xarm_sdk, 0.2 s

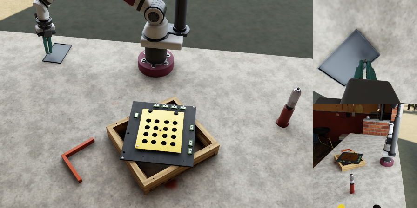R 6 -530 33, 8 -10 -99, 63 -77 13, 6. Camera 1135 169 966, -67 -10 -73, -15 99 0
arm.set_servo_cartesian([5.5, -529.7, 33.5, 172.6, -0.2, 39.4])
arm.set_gripper_position(63)

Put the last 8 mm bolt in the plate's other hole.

arm.set_servo_cartesian([14.6, -528.6, 64.5, 173.7, -0.3, 40.4])
arm.set_gripper_position(0)
